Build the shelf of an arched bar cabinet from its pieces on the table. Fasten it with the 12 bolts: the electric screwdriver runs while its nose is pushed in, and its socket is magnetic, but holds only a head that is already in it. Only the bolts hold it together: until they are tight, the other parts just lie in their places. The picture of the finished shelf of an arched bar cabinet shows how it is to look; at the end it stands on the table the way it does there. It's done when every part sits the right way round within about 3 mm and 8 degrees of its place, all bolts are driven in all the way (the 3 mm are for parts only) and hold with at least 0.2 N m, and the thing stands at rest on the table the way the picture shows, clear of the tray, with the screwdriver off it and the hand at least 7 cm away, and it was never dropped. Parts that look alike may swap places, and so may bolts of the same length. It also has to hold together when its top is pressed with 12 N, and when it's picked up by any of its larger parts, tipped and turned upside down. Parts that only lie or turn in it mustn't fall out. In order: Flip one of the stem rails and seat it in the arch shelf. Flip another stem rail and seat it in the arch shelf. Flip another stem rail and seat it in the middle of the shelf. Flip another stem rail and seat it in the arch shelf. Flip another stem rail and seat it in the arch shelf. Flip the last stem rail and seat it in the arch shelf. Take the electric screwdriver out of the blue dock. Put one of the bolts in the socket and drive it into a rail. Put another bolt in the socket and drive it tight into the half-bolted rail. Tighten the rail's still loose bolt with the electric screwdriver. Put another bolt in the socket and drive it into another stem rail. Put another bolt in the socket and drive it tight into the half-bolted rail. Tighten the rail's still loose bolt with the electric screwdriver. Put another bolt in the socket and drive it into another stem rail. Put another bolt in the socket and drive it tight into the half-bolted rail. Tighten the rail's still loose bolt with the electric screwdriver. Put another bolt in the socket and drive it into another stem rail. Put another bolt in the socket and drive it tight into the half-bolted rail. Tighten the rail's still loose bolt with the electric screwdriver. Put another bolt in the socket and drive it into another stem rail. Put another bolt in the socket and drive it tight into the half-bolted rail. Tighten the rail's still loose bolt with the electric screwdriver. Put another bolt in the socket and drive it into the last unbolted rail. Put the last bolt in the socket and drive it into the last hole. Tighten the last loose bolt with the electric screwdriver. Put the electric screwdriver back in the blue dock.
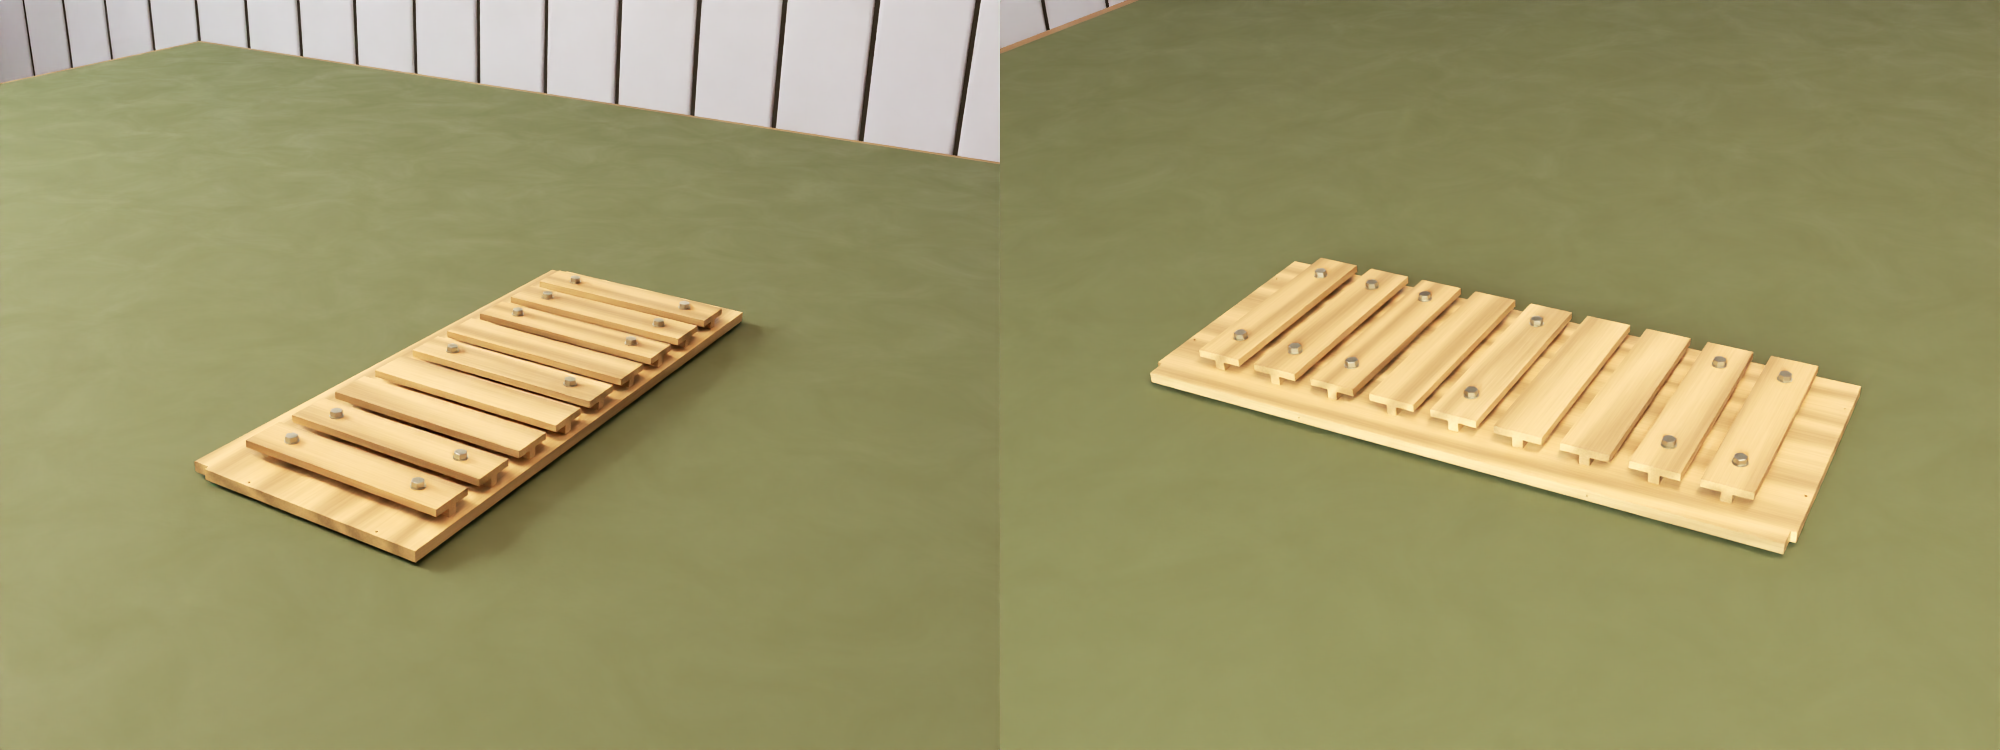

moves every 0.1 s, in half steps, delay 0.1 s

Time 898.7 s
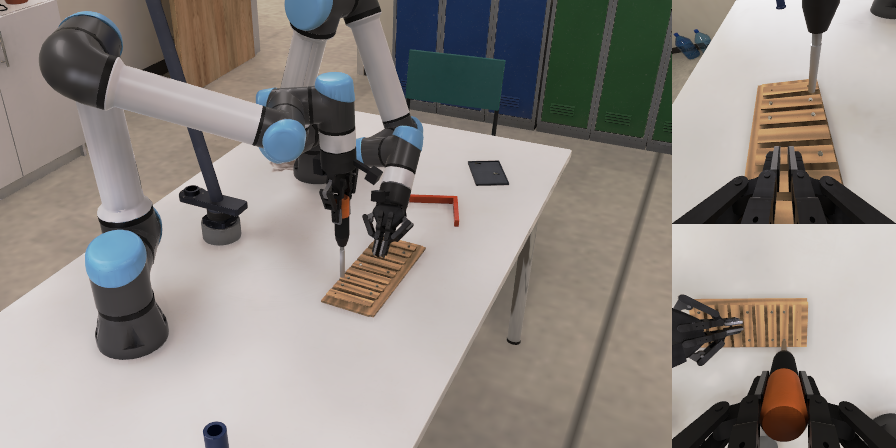C531 R501701593503600499453500412033 L525737614475570433414515548008

L564504581511506470500
L565504583513506471500
L563502583514506472500
L564500581514508475500
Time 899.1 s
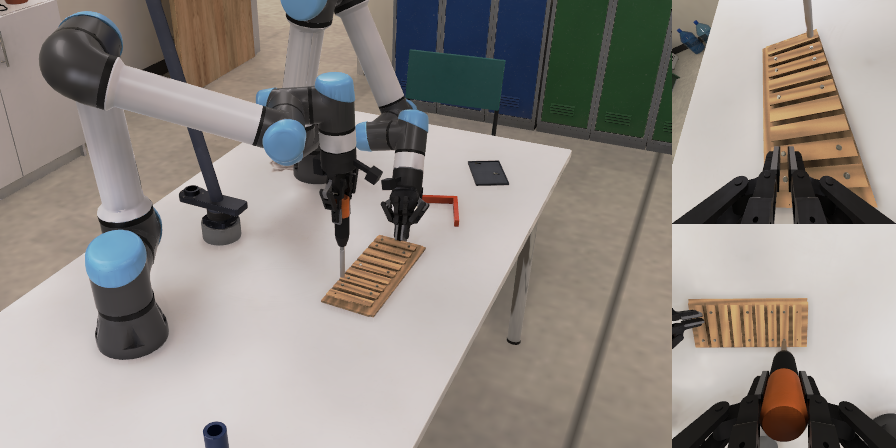C531 R501701593503600499453500412033 L539738632489578439420530553008

L565500580516508476500
L567498581519508476500
L565498583520510478500
L564498584520512480500
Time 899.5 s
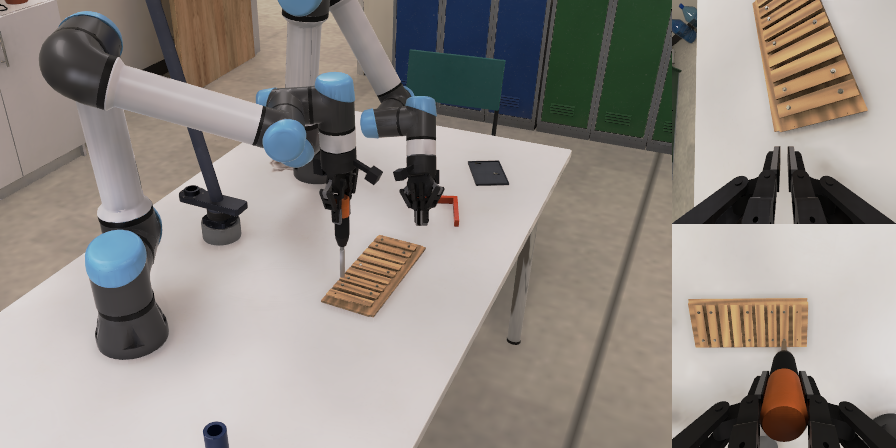C531 R501701593503600499453500412033 L553738649500585447430538560008

L564498584519512482500
L564498581520514483500
L564502584520516486500
L564504584522516487500
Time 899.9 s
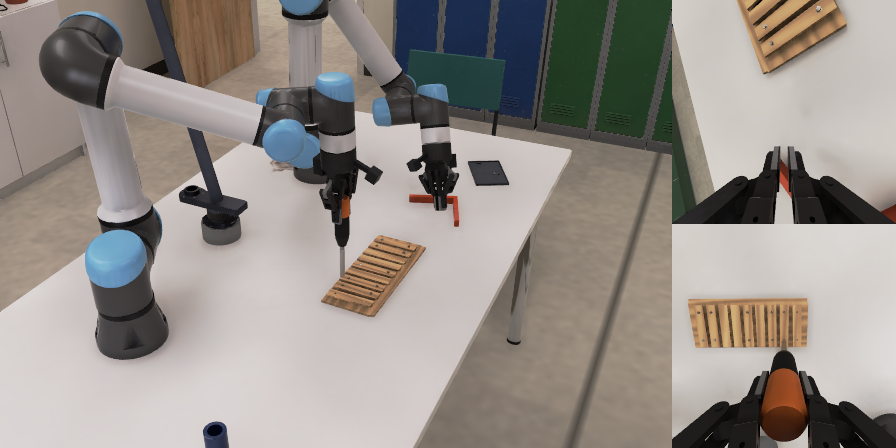C531 R501701593503600499453500412033 L567737667507590458442538572008

L566504586521518489500
L566504586522520490500
L564502587522520493500
L563500586521522495500
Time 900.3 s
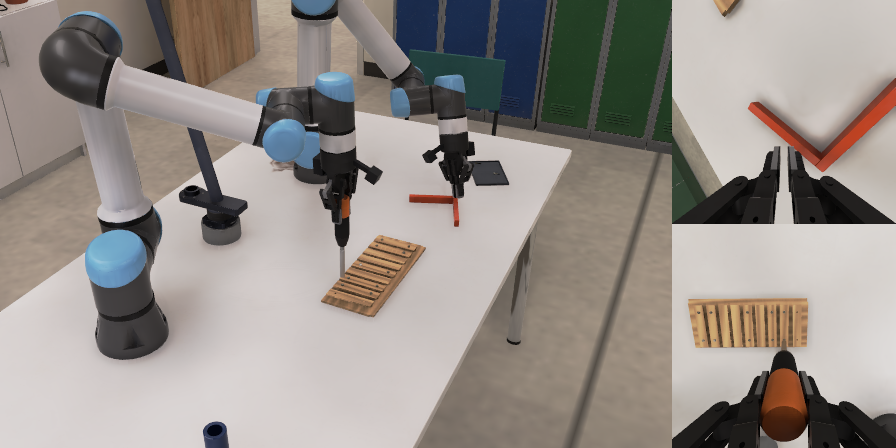C531 R501701593503600499453500412033 L581738685510595469455532584008

L561500584521524495500
L561500582521524497500
L561498582520524499500
L564498584518526500500
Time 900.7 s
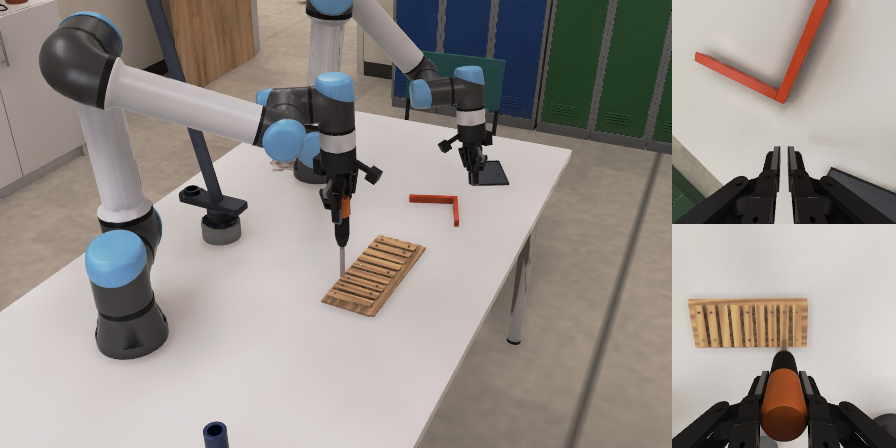C531 R501701593503600499453500412033 L594738703509598481472520594008

L564500584517528502500
L561502584519530503500
L557504580516528503500
L551506569513526504500
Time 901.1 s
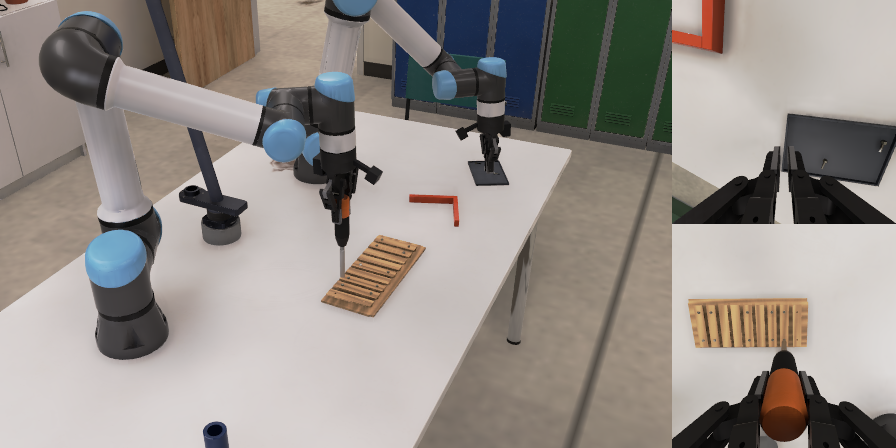C531 R501701593503600499453500412033 L608738721504600492492508599008

L541512553510520504500
L527516535509514502500
L515518519
L507516507503502500500
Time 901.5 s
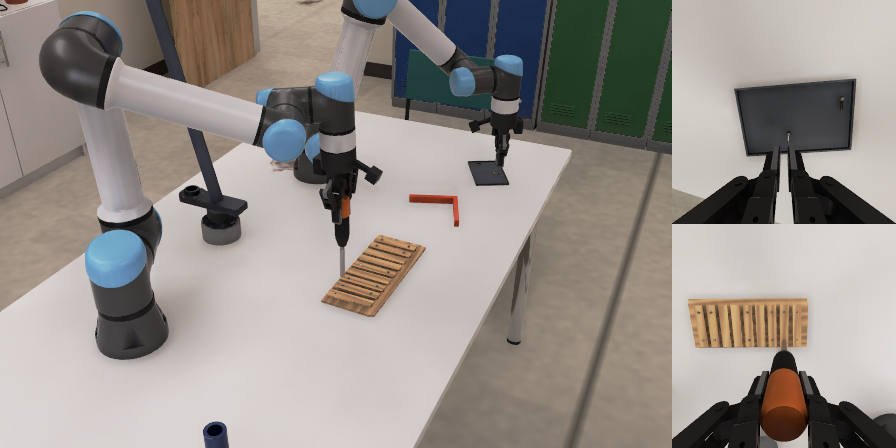C531 R501701593503600499453500412033 L617741733501600499508501600008

hold
hold
hold
hold
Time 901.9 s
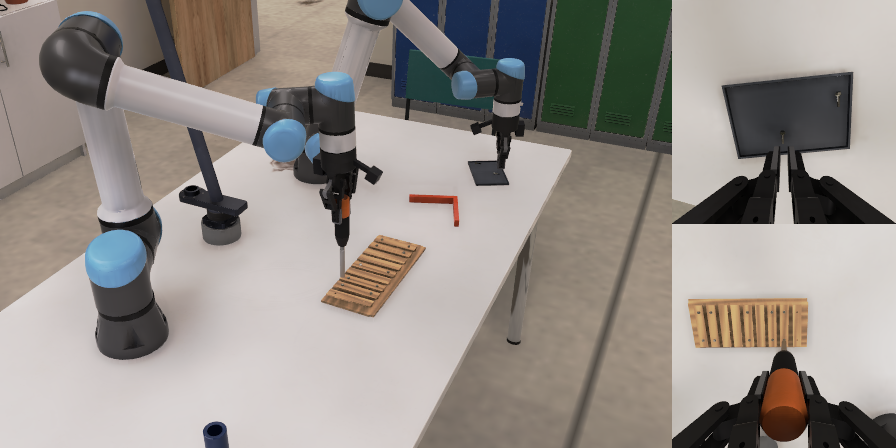C531 R501701593503600499453500412033 L618743734501600500509500600008

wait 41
L499506499
L499512499
L499518499
L499520499
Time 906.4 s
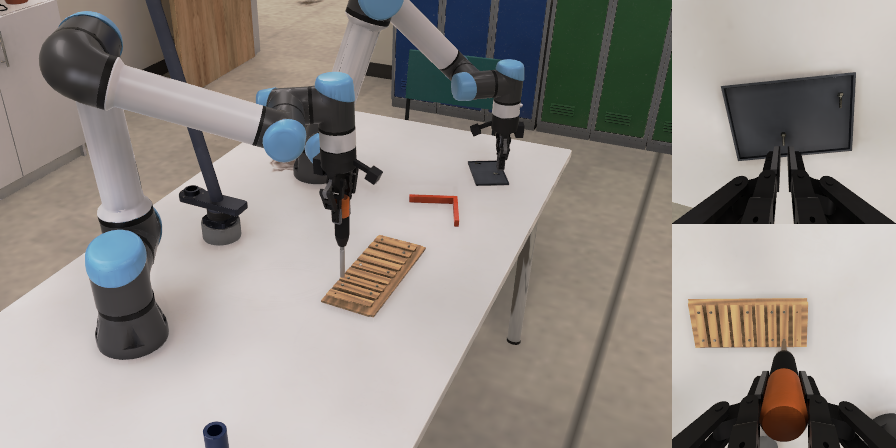C531 R501701593503600499453500412033 L618744734501600500509499600008

L499518499
L500512500
L500508500
hold
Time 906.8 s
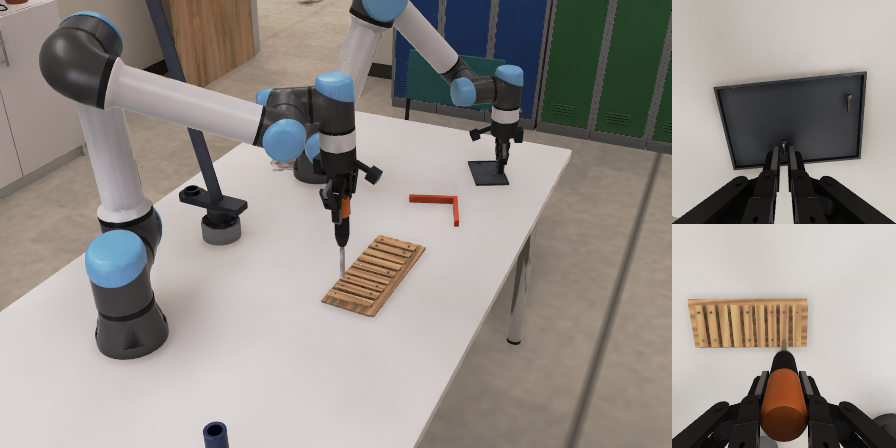C531 R501701593503600499453500412033 L617747734501600500509499600008

L499502499
L498500496
L496500496
L493498499
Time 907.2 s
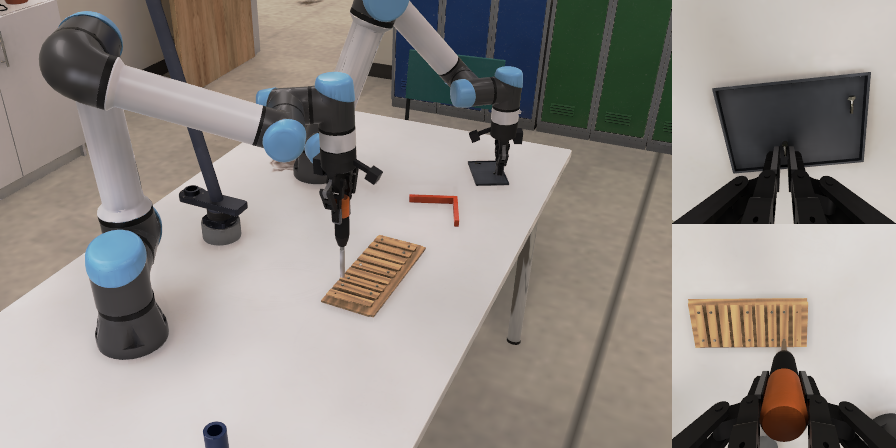C531 R501701593503600499453500412033 L617748733501600500509499600008

L494500500
L497502500
hold
hold
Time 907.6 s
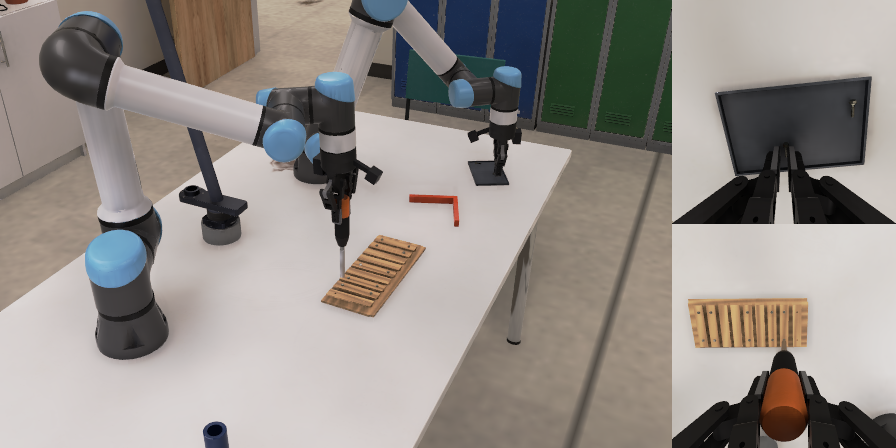C531 R501701593503600499453500412033 L616748733501600500509499600008

L499500501500500500492
hold
hold
hold
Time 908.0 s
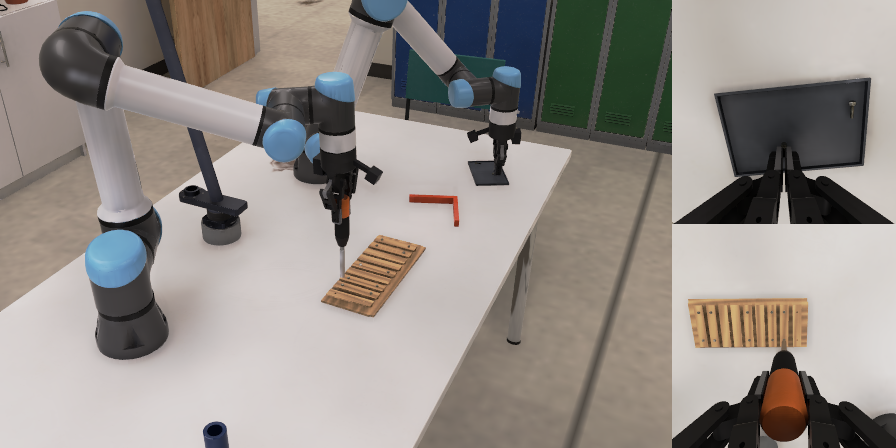C531 R501701593503600499453500412033 L616748733501600500509499600002

hold
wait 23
R504498504501500499500 L500498500
R511498512505500497500 L500492500
R521498527510500495500 L498482496
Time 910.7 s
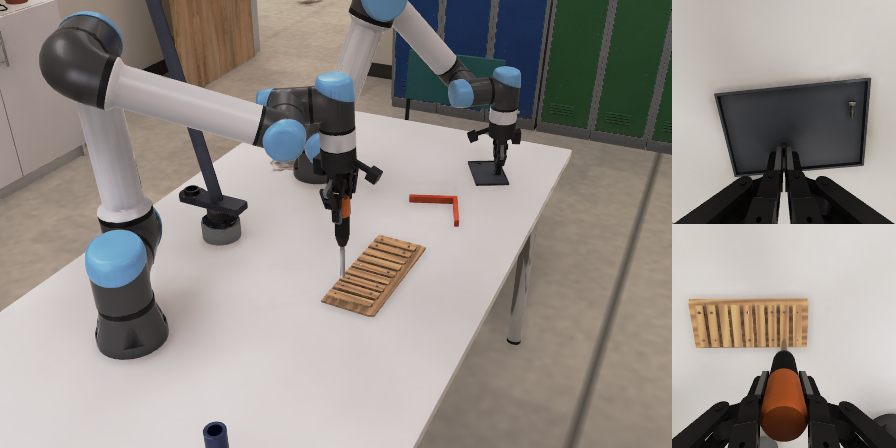C531 R501701594503600499453501412033 L616748733501600500509499600002

R535498542514502491500 L492474491499498501500
R547496558519502488500 L480472480493492505500
R556494569525502484500 L468476463488484505500
R559494575526502483500 L455484449482476508500
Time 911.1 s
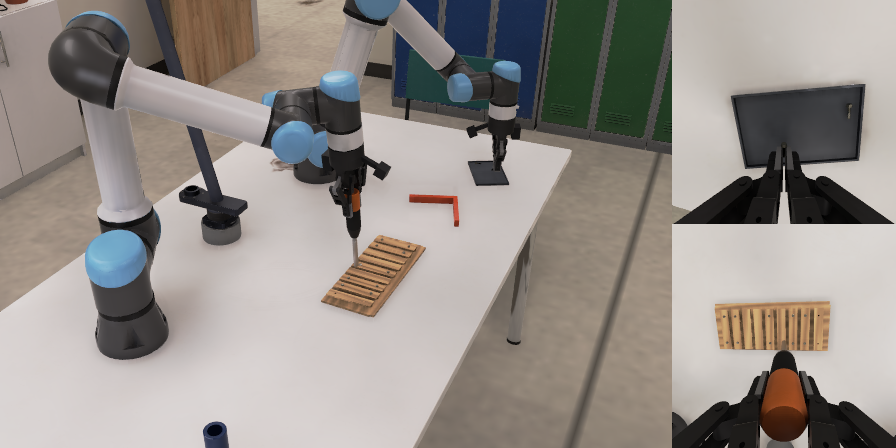C531 R508701602509599509453512413033 L614743731500600499506501600002

R561496579527500484500 L443492435478470513500
R561494579527500484500 L435498428477468517500
R562492577529500486500 L431500427477466517500
R558494573529498486500 L429502426477466520500
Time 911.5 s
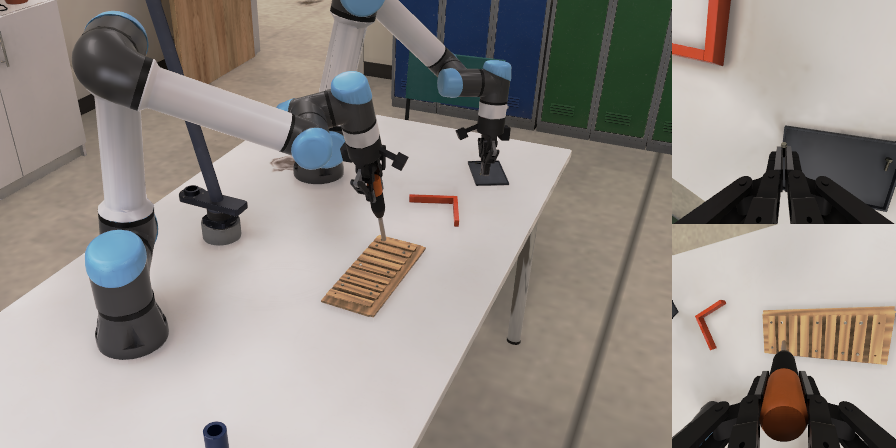C531 R522700619520594527455533417033 L602741718494599484484515598002

R552496565525496487500 L431502424478466521500
R541496550519498490500 L431500424479466524500
R529496534514500494500 L431500424479466524500
R515498519510500495500 L431500424479468527500
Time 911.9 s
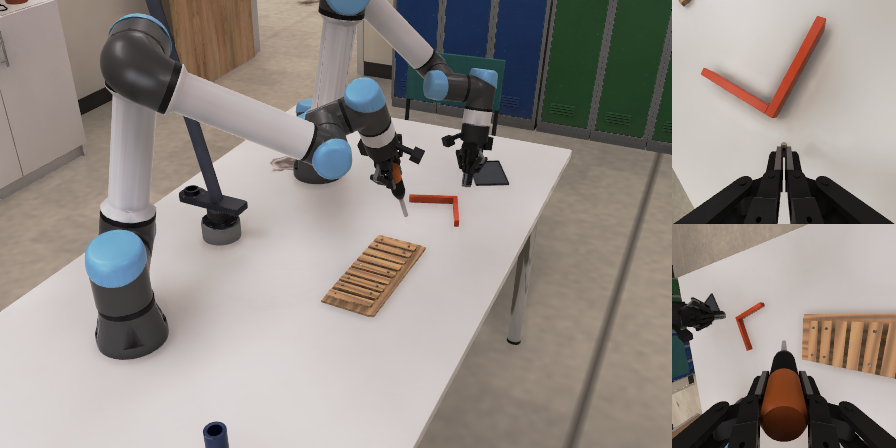C531 R533699633526587542459550423033 L586741702486593467457524587002

L429502423480468528500
L429502423482470529500
L432500426483472531500
L435500426483472533500
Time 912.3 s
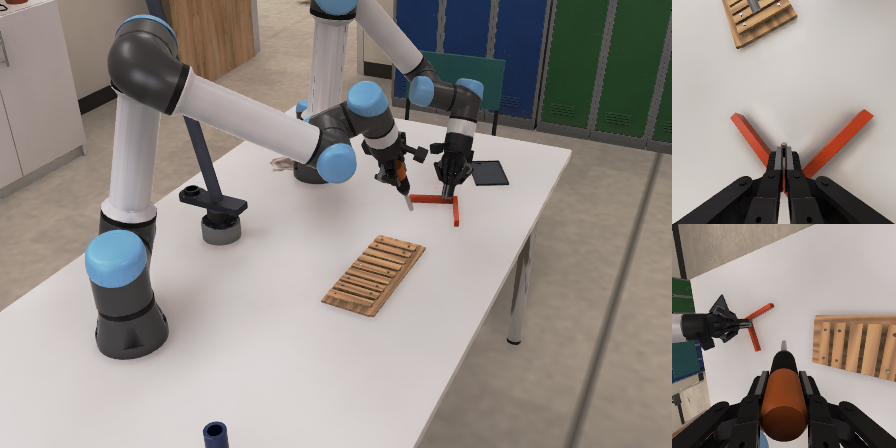C531 R535699635528584546461554425033 L571742686478584451433523571002

L432502423485474535500
L435500426488476535500
R501498501 L441494434489480530500
L450488445490486526500
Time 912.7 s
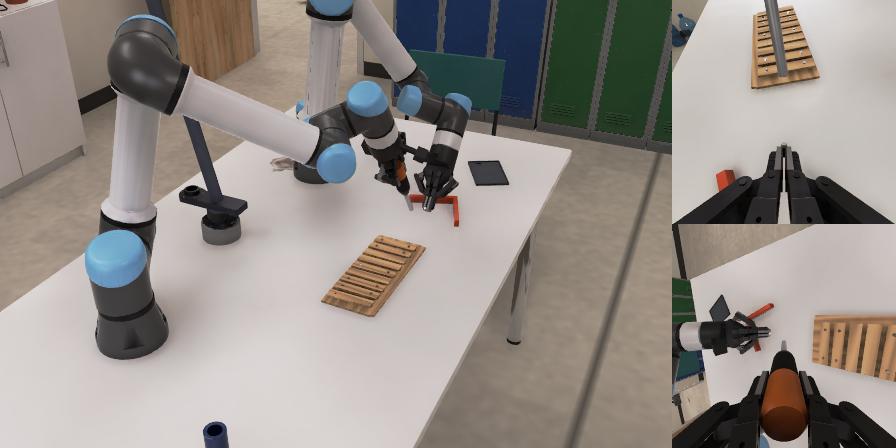C531 R535699635528584546460554425033 L557742670469573439417510555002

L464486459494492519500
L479488473496496513500
L489490485
L497492495
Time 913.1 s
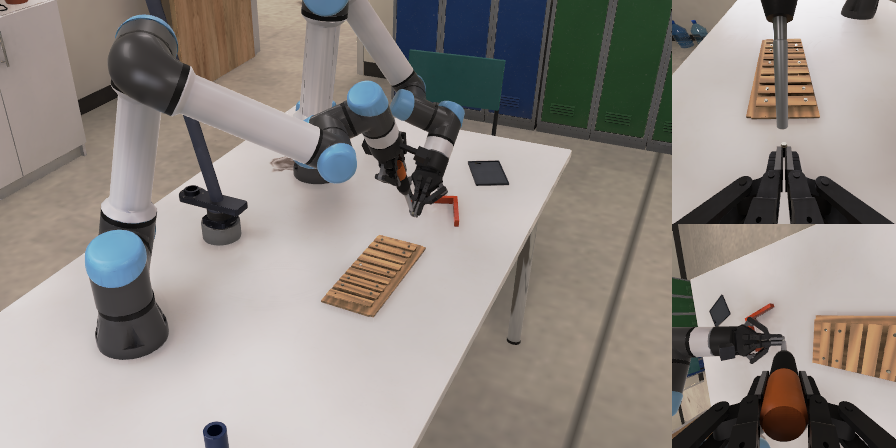C531 R535699635528584546460554425033 L548739661464565434412500548002

hold
hold
hold
L500500500
hold
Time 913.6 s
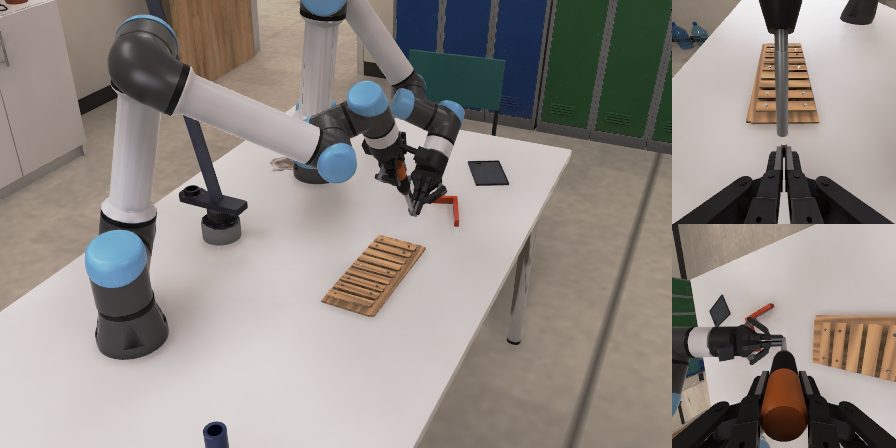C531 R535699635528584546460554425033 L548738660463565433412499548002

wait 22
L500496497
L500494497
L498490496
L500488494
L500488494
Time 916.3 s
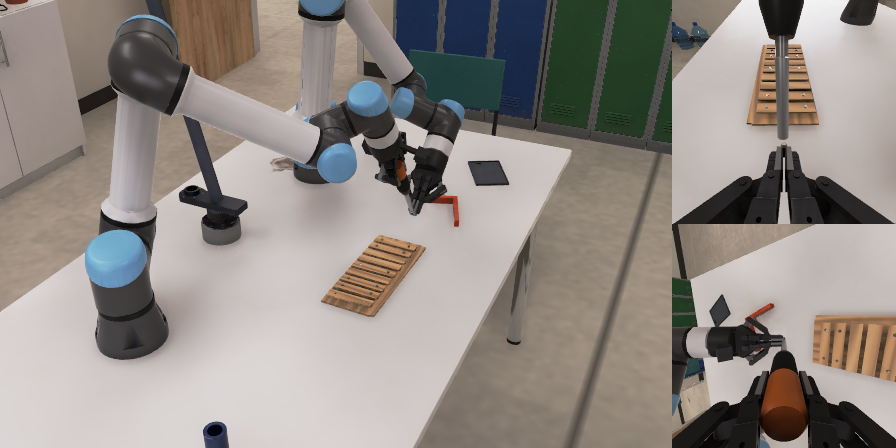C531 R535699635528584546460554425033 L548737659463565433412499548002

L498490496
L497490495
L497492495
L498492493
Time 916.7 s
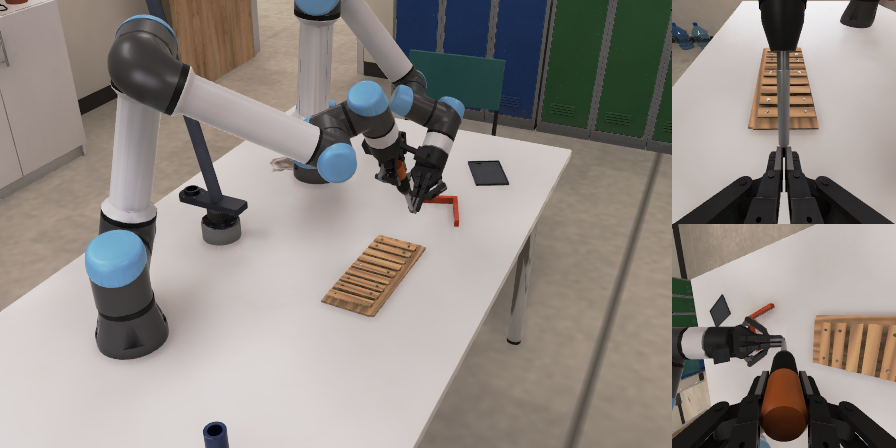C531 R535699635528584546461554425033 L547735658463565433412499548002

R500504500501500499500 L500492494
L500492497
hold
L500500500
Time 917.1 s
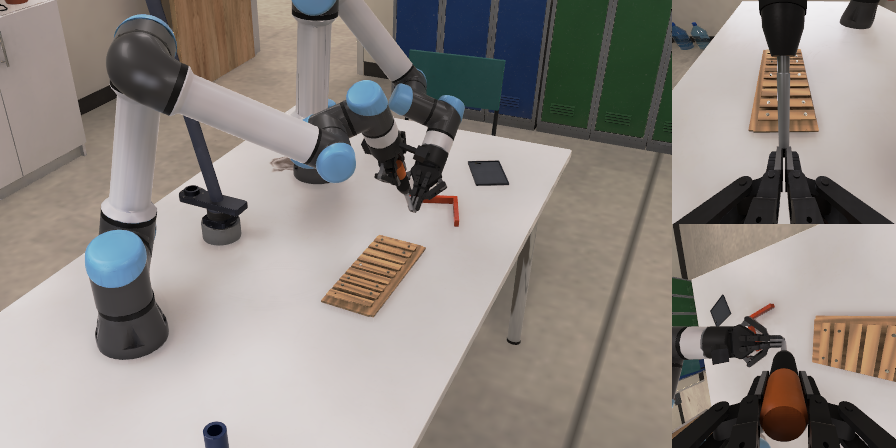C531 R535699635528584546461554425033 L547734658463565434412499548002

L501502501
L501504501
L501504501
hold
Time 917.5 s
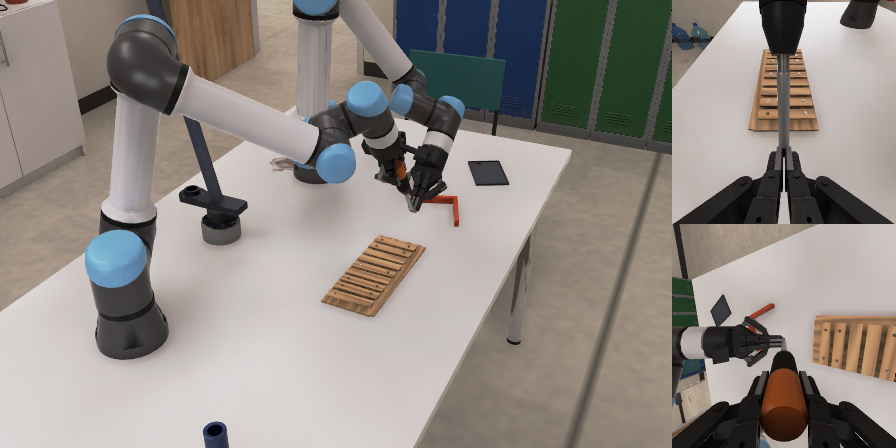C531 R535699635528584546461554426033 L547735658463565433412499548002

hold
hold
hold
R500498500
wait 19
L500502500500498500514
L500502500500498500508
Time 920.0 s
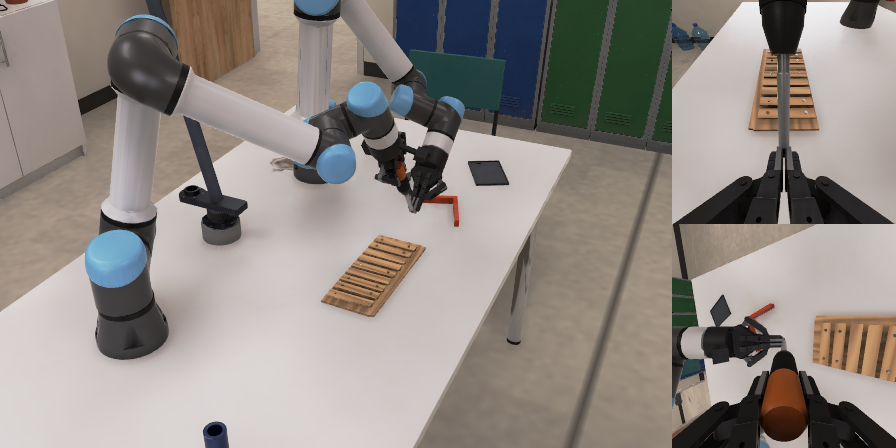C531 R535699635528584546461554426033 L547735658463565433412499548002

L500500500500500500500
hold
hold
hold
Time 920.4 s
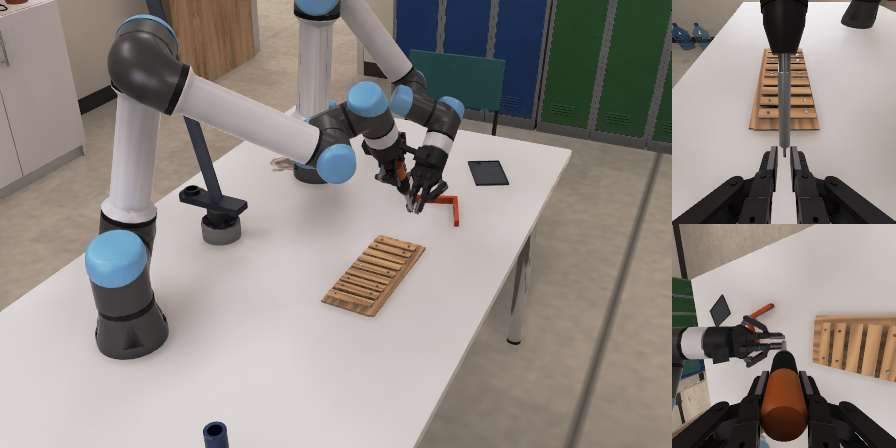C531 R535699635528584546461554426033 L547735658464565433412499547014

hold
hold
hold
hold
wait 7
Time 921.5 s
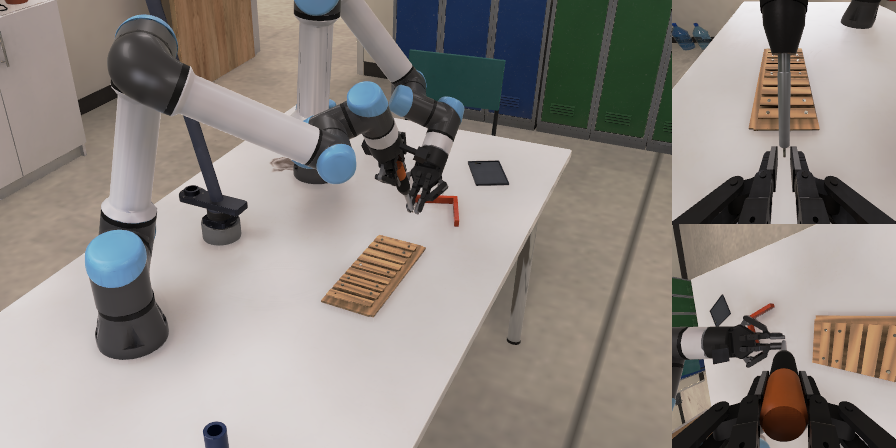C531 R535699635528584546461554426033 L547735658464565433412499547014

hold
hold
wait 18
R500496500
R499494499 L503498503
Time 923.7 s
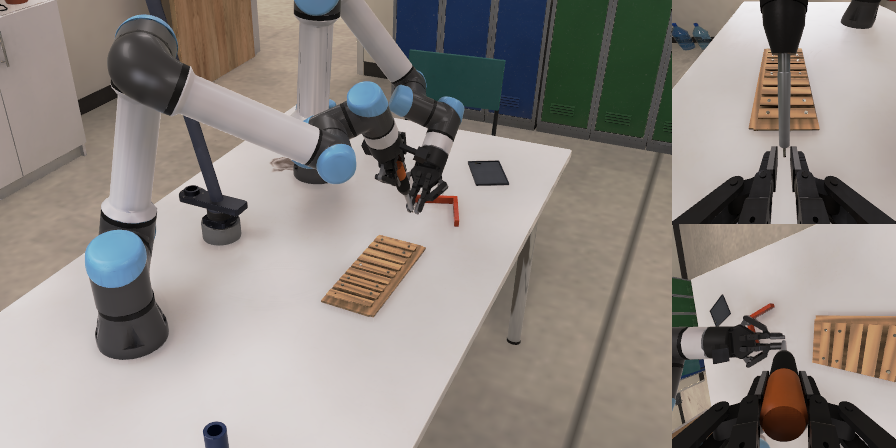C531 R535699635528584546461554426033 L547735658464565433412499547014

R497492495 L503496505
R494490492 L505494507
R488486484496500502500 L500496500501502499500
R480484471492500503500 L494498489503502500495
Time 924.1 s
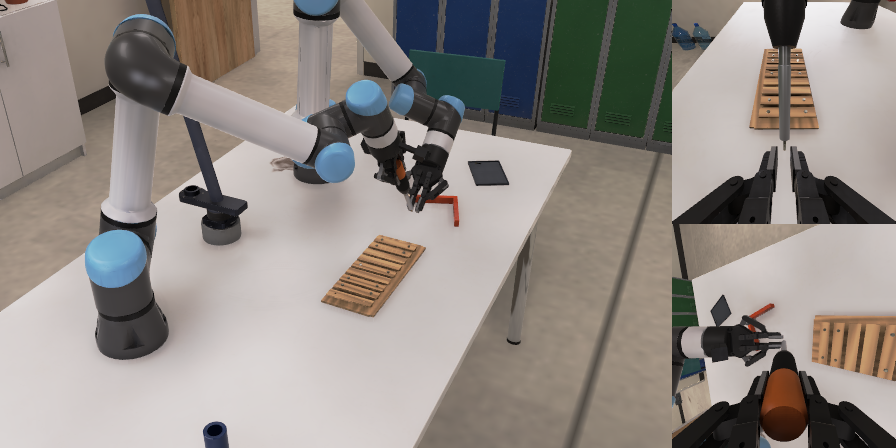C531 R534698634528584546461554426033 L548734659464565433412500547014

R469484454488502505500 L481500470506504500500
R456490439482502508500 L472504451507504498500
R444490425476502508500 L464506435507504495500
R437492417474502511500 L458508427507504495500
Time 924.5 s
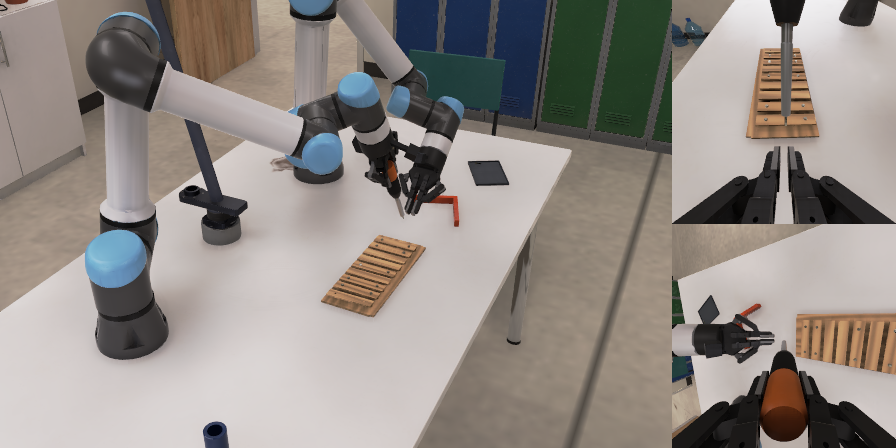C531 R527695625525589538458546421033 L545734653462567437413498550008

R436494416472500513500 L456510423505504497500
R434496414473500516500 L456512423503502497500
R437496414473500516500 L456512423500500497500
R439496416473500516500 L457512422500500497500
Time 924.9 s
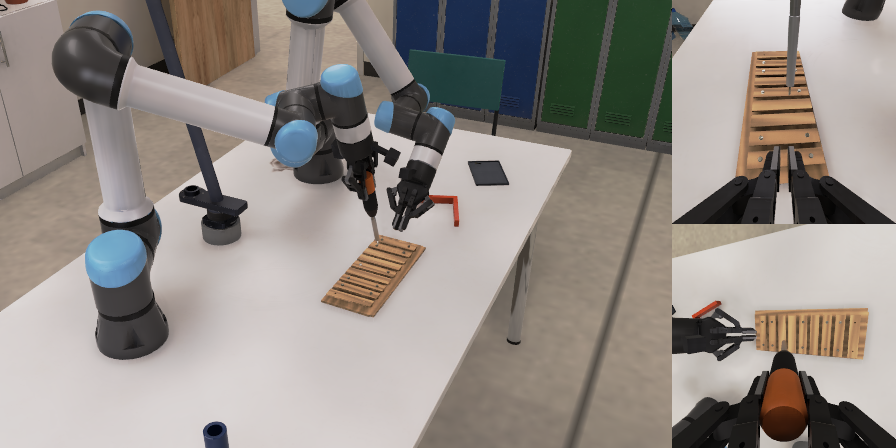C531 R514695607517596520454526415033 L535737637462571441415498553008

R446502425475498516500 L459510420
R455506436480498514500 L459506420496498499500
R466514451485500511500 L456506420494496500500
R476520467491500508500 L456504423494494500500
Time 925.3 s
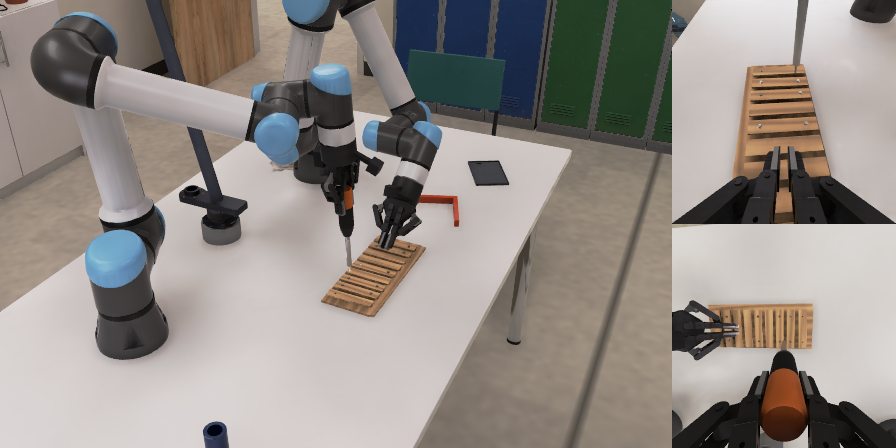C531 R502695591507600504453506412033 L526739620463572442415499553008

R486520482495500506500 L457504422493494502500
R494514492 L456506417490494502500
R499508499 L459508423490494505500
L461510430490494505500
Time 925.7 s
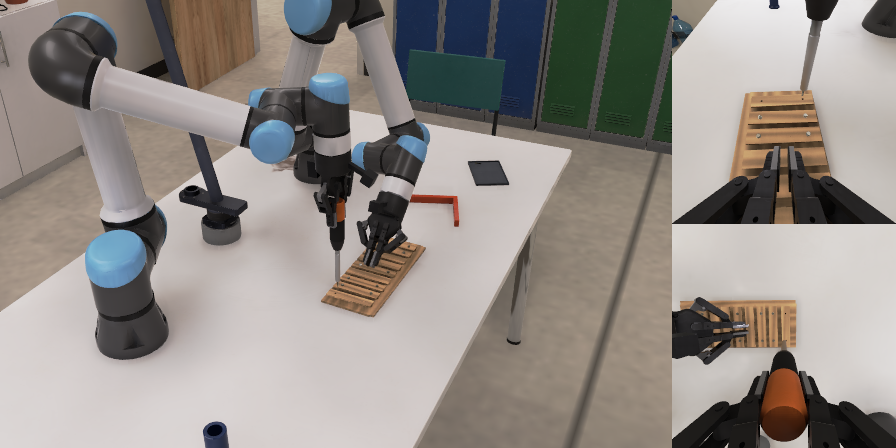C531 R498699586503600499453500412033 L516740603464570438413500550008

L471512445492496503500
L479514460495496503500
L489514477
L495518490
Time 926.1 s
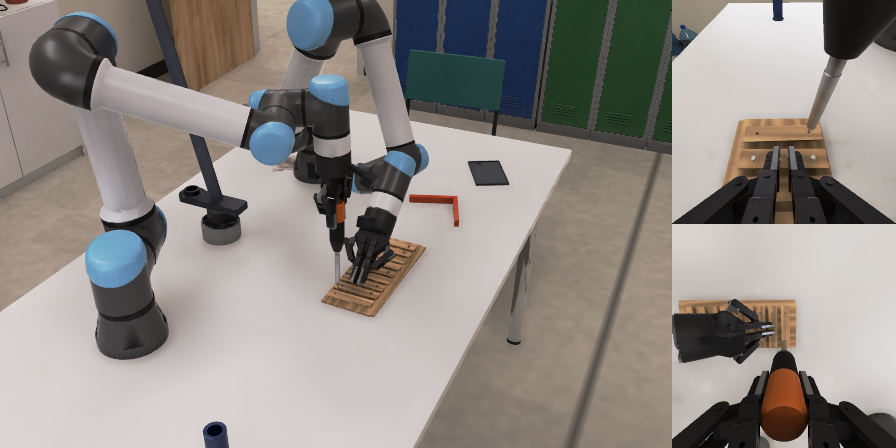C531 R498700586503600499453500412033 L510742590465566434412500547008

L501516499
L503512500497500500500
L501514501
L500516500
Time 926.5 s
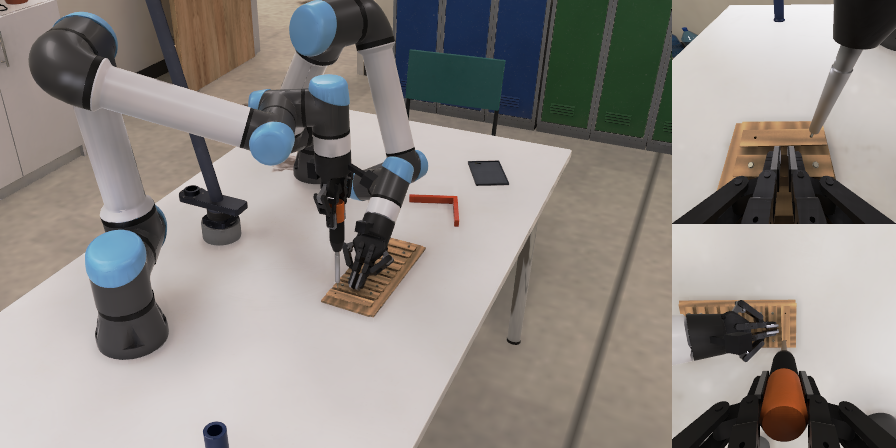C531 R498700586503600499453500412033 L509744589464565433412500547008

hold
hold
hold
hold
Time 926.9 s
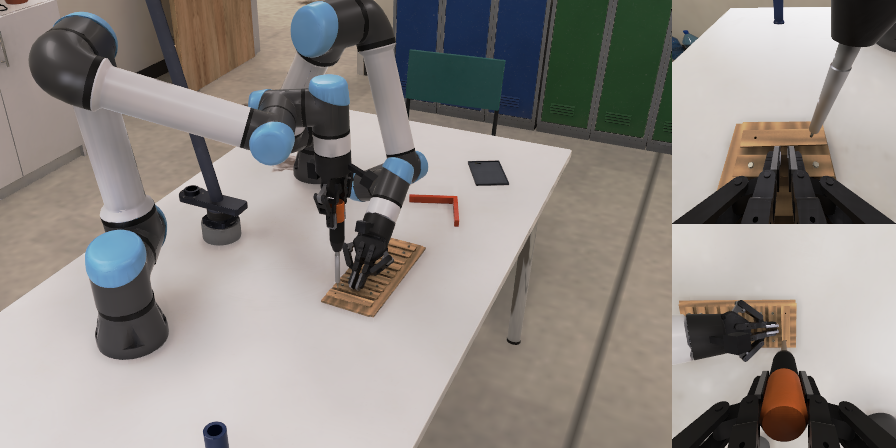C531 R498700586503600499453500412033 L509744589464564432412501547008

hold
hold
hold
hold
hold
hold
hold
hold
hold
L500516500
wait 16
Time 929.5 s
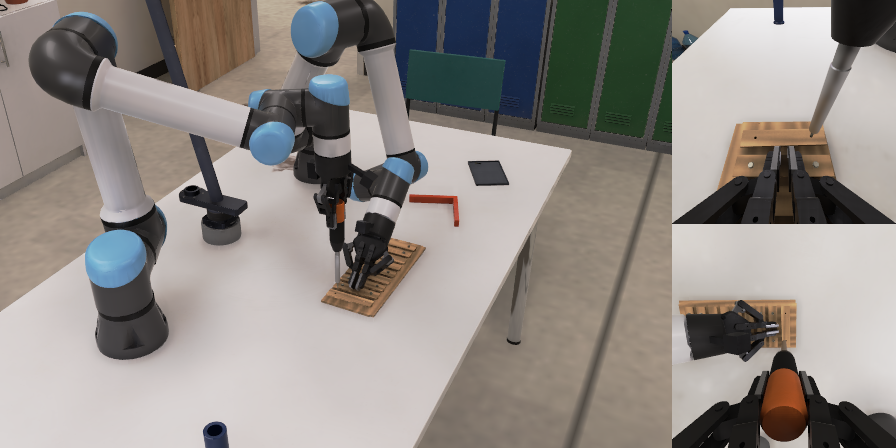C531 R498700586503600499453500412033 L509744589464564432412501547008

hold
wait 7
R497500500
R496502499
R496506496
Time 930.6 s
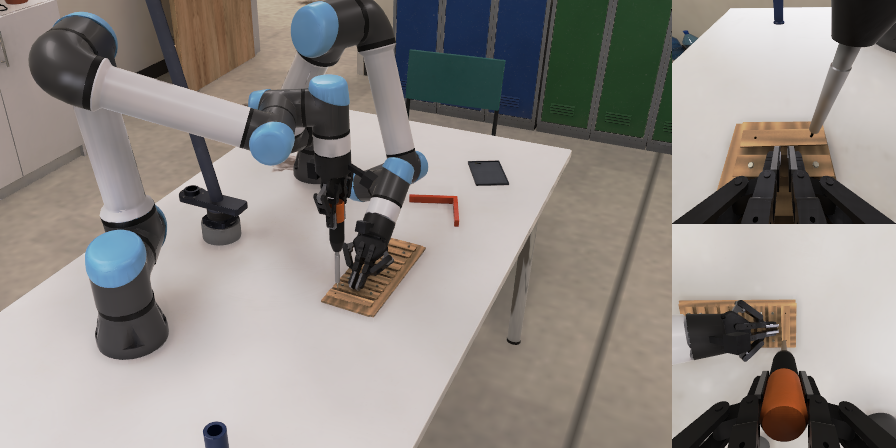C531 R498700586503600499453500412033 L509744589464564432412501547008

R496508496
R497508497
R497508497
R499508499
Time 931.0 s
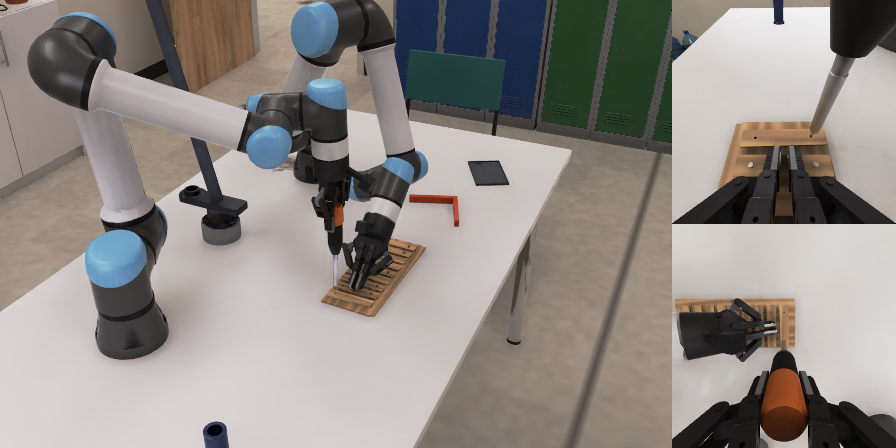C531 R497702586503600499453501412033 L509744589464564432412501547008

R500508500
R500506500
R500504500
R500502500
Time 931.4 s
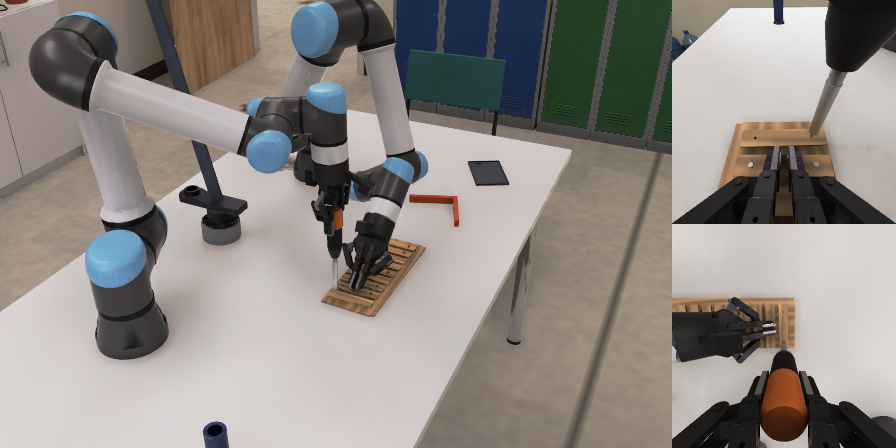C531 R497704586503600499453500412033 L509744589464564432412501547008

R500502500
hold
hold
hold
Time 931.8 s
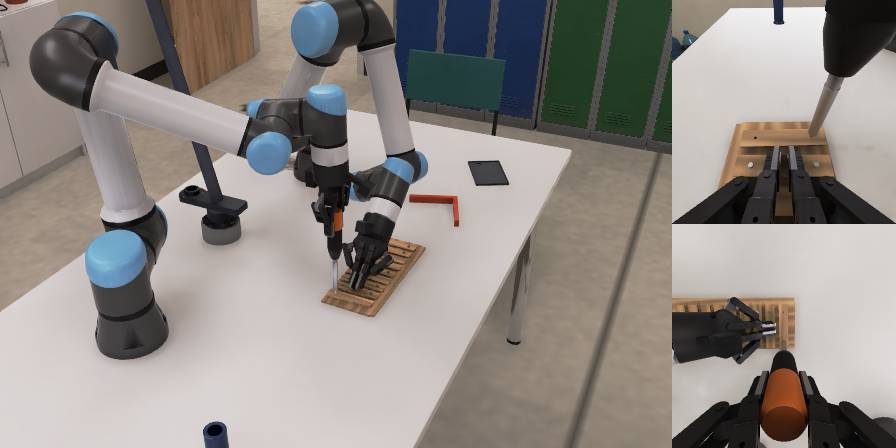C531 R497704586503600499453500412033 L509744589464564432412501547008

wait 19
R500500500
R500502500
R501502501
hold
R502500504
R502502504
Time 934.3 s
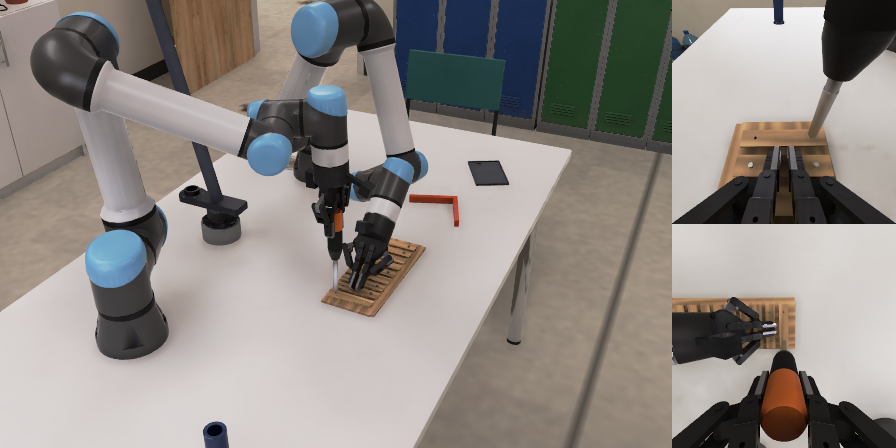C531 R497705586503600499453500412033 L509744589464564432412501547008

R501502501
R500502500
R500504500
R499504501
